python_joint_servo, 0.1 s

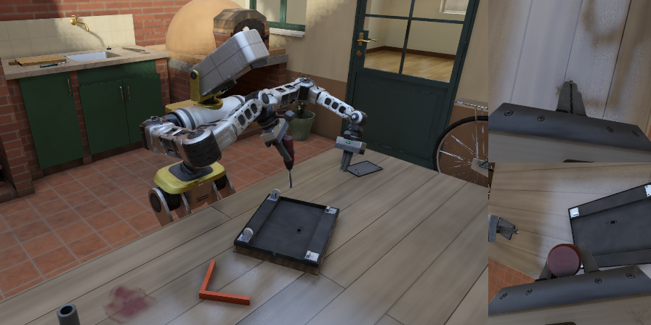R joints 100 11 -75 117 -102 85 -96, 344 92 228, 37 38 -85, 44 -88 -20, 35. L joints 50 96 -63 98 -64 73 -94, 340 447 56, 7 -40 -92, -100 -2 -7, 2. Torso joints 301. Base. Camera 1088 -810 748, -66 62 -43, 68 73 1
right.servo_j([1.742, 0.190, -1.315, 2.041, -1.779, 1.484, -1.670])
right.gripper.move(0.035)
left.servo_j([0.875, 1.682, -1.099, 1.707, -1.110, 1.278, -1.635])
left.gripper.move(0.002)
torso.move(0.301)
base.move(0.000, 0.000, 0.000)

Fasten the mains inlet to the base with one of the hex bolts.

right.servo_j([1.594, 0.275, -1.286, 1.994, -1.881, 1.229, -1.878])
right.gripper.move(0.025)
left.servo_j([0.869, 1.655, -1.106, 1.753, -0.964, 1.216, -1.587])
left.gripper.move(0.000)
